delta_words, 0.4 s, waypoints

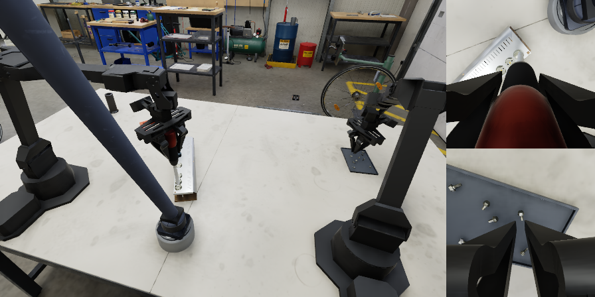R 519 535 699, 2 100 1, -20 0 98, 8. L -137 383 488, 3 100 -1, -61 1 -79, 34. Camera 571, 0 60 80, 100 -1 0

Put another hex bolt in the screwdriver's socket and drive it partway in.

R right 5 down 9 away 2 tipaway 0 L right 0 tipaway 0 close 11
